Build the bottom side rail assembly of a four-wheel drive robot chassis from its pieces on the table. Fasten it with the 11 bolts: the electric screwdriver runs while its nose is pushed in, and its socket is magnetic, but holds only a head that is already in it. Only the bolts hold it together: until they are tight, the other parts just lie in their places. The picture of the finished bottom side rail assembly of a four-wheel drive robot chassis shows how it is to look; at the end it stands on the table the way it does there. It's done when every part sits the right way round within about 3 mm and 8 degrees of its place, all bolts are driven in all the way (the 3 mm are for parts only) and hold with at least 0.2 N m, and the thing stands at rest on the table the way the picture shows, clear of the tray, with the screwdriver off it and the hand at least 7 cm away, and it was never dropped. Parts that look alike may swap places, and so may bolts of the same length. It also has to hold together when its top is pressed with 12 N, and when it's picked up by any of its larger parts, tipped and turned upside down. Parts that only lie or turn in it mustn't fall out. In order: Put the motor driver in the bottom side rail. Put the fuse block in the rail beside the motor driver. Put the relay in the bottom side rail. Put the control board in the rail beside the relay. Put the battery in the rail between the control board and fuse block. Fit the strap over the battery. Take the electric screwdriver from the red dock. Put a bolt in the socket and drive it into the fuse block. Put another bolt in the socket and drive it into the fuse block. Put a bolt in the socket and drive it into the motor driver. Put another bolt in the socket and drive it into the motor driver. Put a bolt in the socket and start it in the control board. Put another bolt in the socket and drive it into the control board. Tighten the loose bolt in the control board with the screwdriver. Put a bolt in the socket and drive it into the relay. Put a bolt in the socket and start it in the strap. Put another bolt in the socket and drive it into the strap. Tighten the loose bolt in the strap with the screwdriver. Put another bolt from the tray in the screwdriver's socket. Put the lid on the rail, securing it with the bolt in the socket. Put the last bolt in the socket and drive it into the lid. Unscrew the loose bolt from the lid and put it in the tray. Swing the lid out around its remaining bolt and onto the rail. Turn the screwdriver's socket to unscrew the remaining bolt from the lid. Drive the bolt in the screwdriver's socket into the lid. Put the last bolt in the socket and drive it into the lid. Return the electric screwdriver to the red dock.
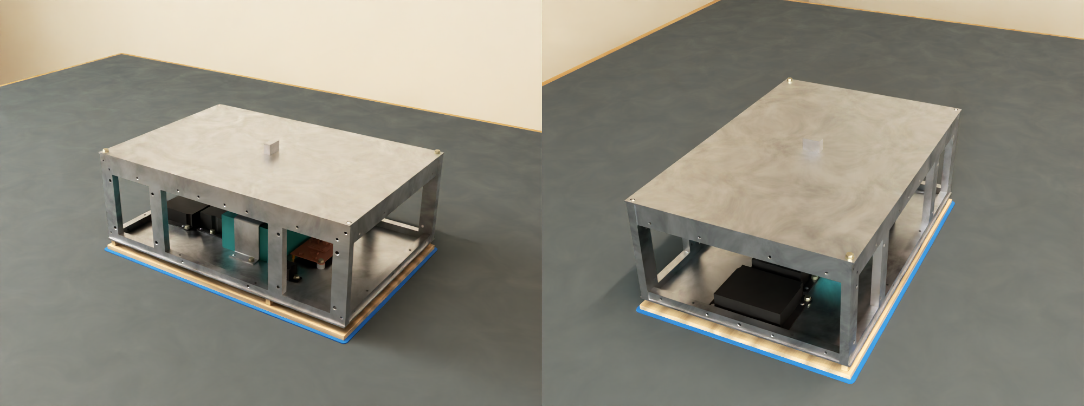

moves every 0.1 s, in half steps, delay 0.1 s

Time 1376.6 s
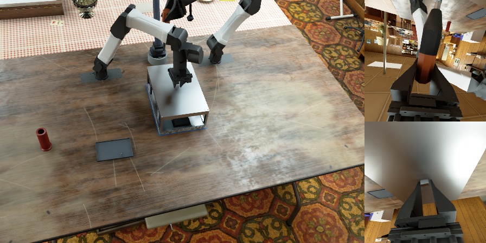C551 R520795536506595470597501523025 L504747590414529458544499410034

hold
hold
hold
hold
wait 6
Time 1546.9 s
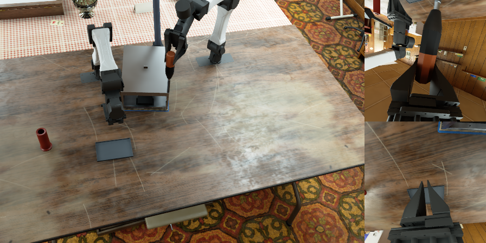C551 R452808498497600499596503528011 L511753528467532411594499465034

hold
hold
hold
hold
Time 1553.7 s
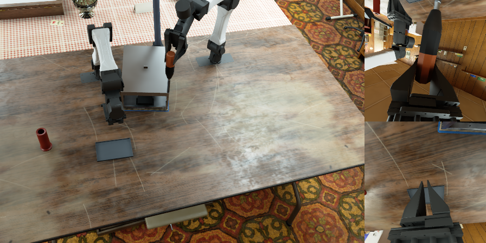C551 R452808498497600499596503528011 L511753528467532411594499465034

hold
hold
hold
hold
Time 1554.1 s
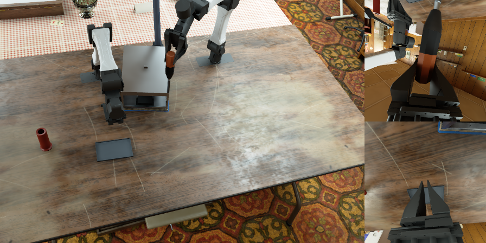C551 R452808498497600499596503528011 L511753528467532411594499465034

hold
hold
hold
hold
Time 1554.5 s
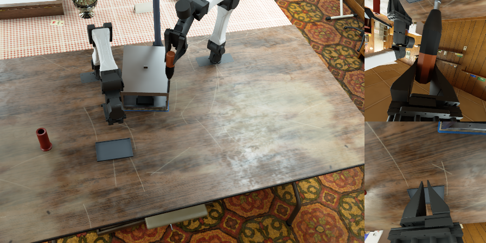C551 R452808498497600499596503528011 L511753528467532411594499465034

hold
hold
hold
hold
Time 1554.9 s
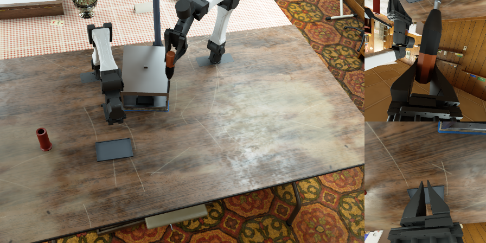C551 R452808498497600499596503528011 L511753528467532411594499465034

hold
hold
hold
hold
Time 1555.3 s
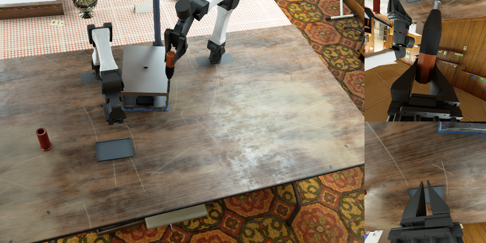C551 R452808498497600499596503528011 L511753528467532411594499465034

hold
hold
hold
hold
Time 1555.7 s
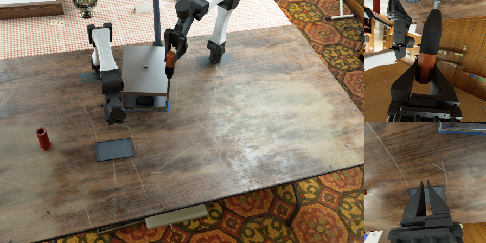C551 R452808498497600499596503528011 L511753528467532411594499465034

hold
hold
hold
hold
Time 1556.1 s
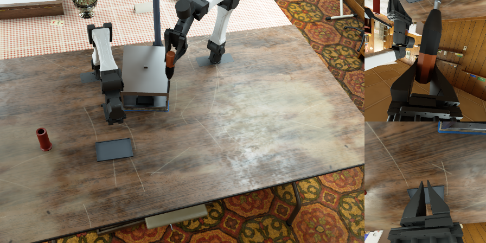C551 R452808498497600499596503528011 L511753528467532411594499465034

hold
hold
hold
hold
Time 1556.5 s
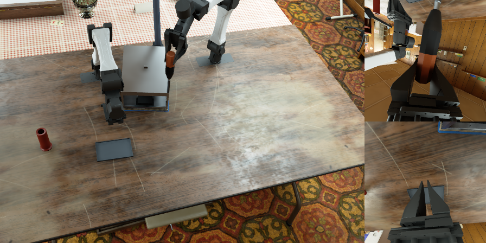C551 R452808498497600499596503528011 L511753528467532411594499465034

hold
hold
hold
hold
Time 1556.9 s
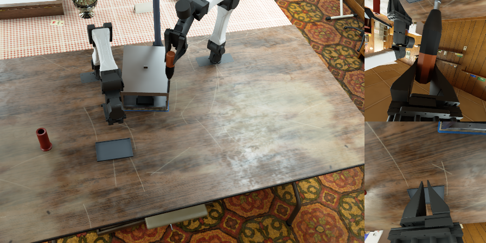C551 R452808498497600499596503528011 L511753528467532411594499465034

hold
hold
hold
hold
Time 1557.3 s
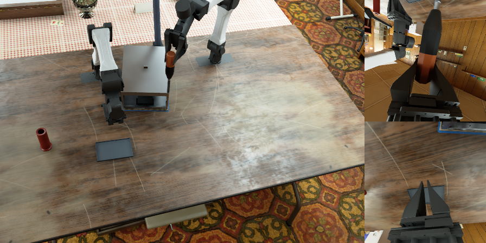C551 R452808498497600499596503528011 L511753528467532411594499465034

hold
hold
hold
hold
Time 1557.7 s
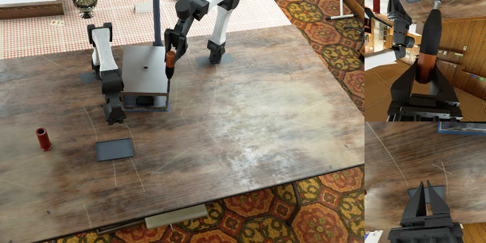C551 R452808498497600499596503528011 L511753528467532411594499465034

hold
hold
hold
hold
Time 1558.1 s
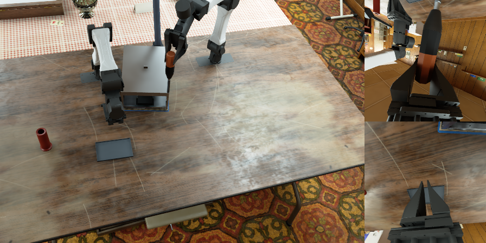C551 R452808498497600499596503528011 L511753528467532411594499465034

hold
hold
hold
hold
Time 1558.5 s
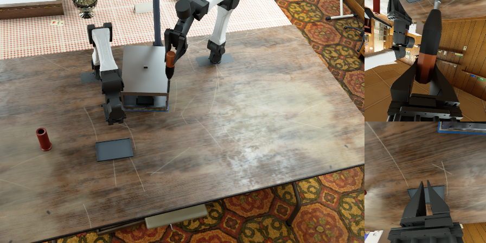C551 R452808498497600499596503528011 L511753528467532411594499465034

hold
hold
hold
hold
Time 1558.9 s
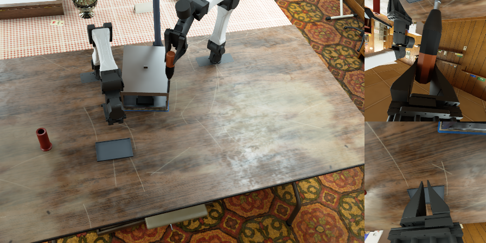C551 R452808498497600499596503528011 L511753528467532411594499465034

hold
hold
hold
hold
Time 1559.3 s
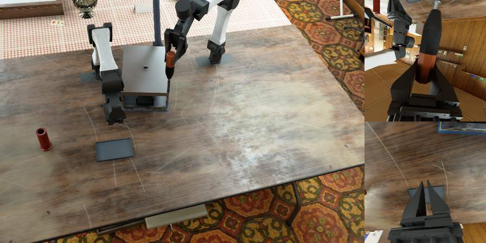C551 R452808498497600499596503528011 L511753528467532411594499465034

hold
hold
hold
hold
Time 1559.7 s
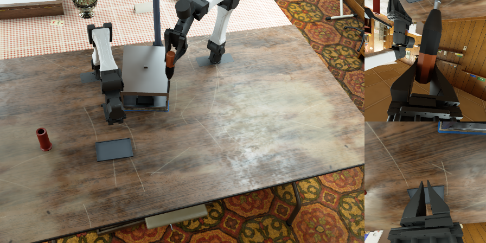C551 R452808498497600499596503528011 L511753528467532411594499465034

hold
hold
hold
hold
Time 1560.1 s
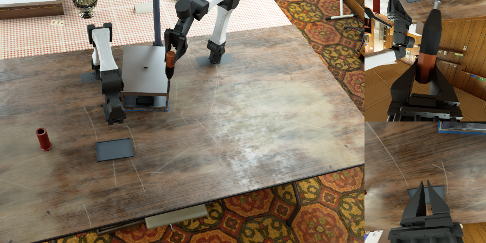C551 R452808498497600499596503528011 L511753528467532411594499465034

hold
hold
hold
hold
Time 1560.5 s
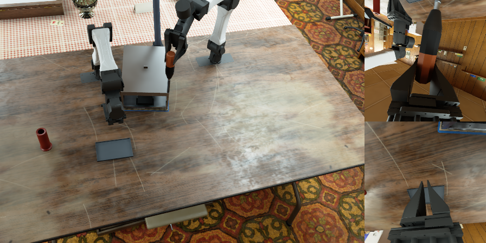C551 R452808498497600499596503528011 L511753528467532411594499465034

hold
hold
hold
hold
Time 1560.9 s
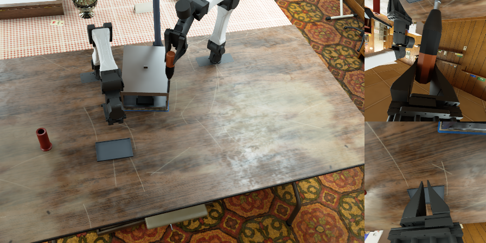C551 R452808498497600499596503528011 L511753528467532411594499465034

hold
hold
hold
hold
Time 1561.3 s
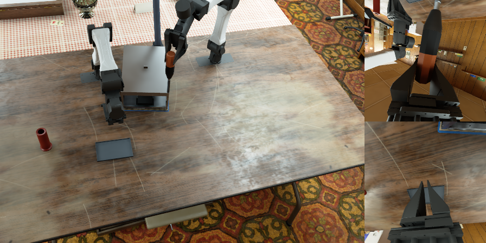C551 R452808498497600499596503528011 L511753528467532411594499465034

hold
hold
hold
hold
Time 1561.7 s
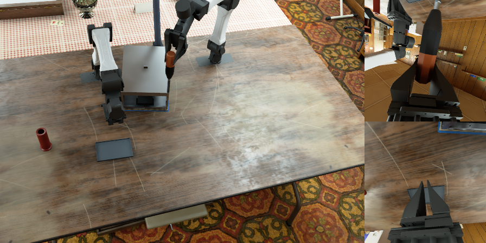C551 R452808498497600499596503528011 L511753528467532411594499465034

hold
hold
hold
hold
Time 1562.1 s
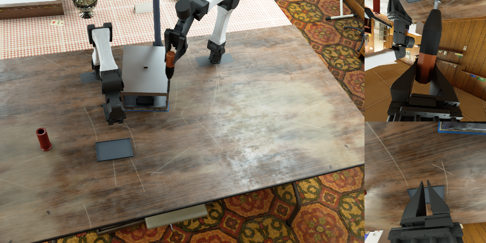C551 R452808498497600499596503528011 L511753528467532411594499465034

hold
hold
hold
hold
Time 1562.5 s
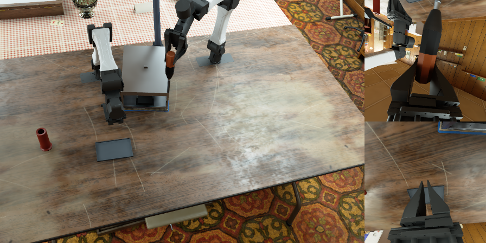C551 R452808498497600499596503528011 L511753528467532411594499465034

hold
hold
hold
hold
